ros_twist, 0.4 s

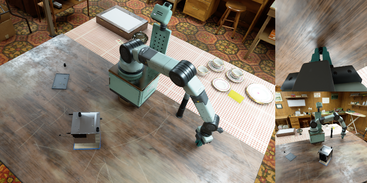R 40 538 24, 0 0 -100, -56 -83 0, 14. Camera 862 542 1198, -58 -33 -75, -59 80 10

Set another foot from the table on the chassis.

twist: {linear: {x: 0.002, y: -0.005, z: 0.043}, angular: {x: 0.00, y: 0.00, z: 0.00}}
gripper: {position: 0.000}
